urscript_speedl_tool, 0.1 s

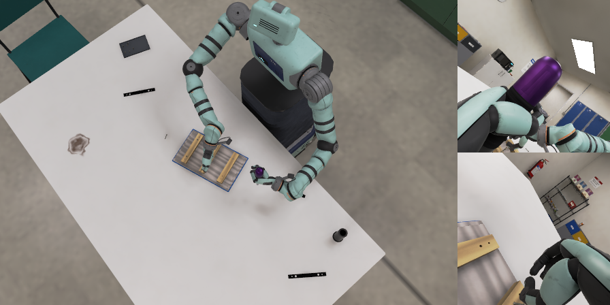R -185 1842 607, -15 98 -11, -30 -15 -94, 0, tips 15 30 91, 16 48 92, 6 36 62. L 26 1683 561, -48 -14 86, 86 12 50, 0, tips 31 -53 87, 16 -28 62, 5 -27 61. Base. Camera 1909, -4 94 34, 100 5 0

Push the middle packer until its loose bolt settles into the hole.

speedl(in_tool([0.021, 0.058, 0.036, 0.45, 0.25, 0.44]), a=5) # right
rq_move(255) # right
set_thumb([0.000, 0.000, 0.000]) # right
set_index([0.000, 0.000, 0.000]) # right
set_middle([0.000, 0.000, 0.000]) # right
speedl(in_tool([0.000, 0.000, 0.000, 0.00, 0.00, 0.00]), a=5) # left
rq_move(255) # left
set_thumb([0.000, 0.000, 0.000]) # left
set_index([0.000, 0.000, 0.000]) # left
set_middle([-0.010, 0.009, 0.001]) # left
set_base([0.000, 0.000, 0.00])
